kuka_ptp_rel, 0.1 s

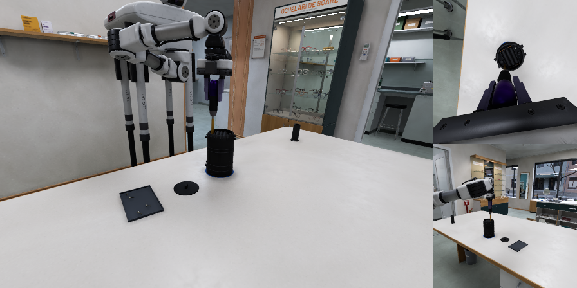R joints 69 103 -78 106 -74 98 -82, 693 -121 294, 0 -1 -100, 86 51 -1, 35. Torso joints 652. Base. Camera 1242 -581 377, -71 62 -34, 65 76 3

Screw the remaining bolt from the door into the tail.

PTP_REL {A1 0.05, A2 -0.07, A3 -0.08, A4 0.00, A5 -0.09, A6 -0.05, A7 -0.07}
GRIP(25.5)
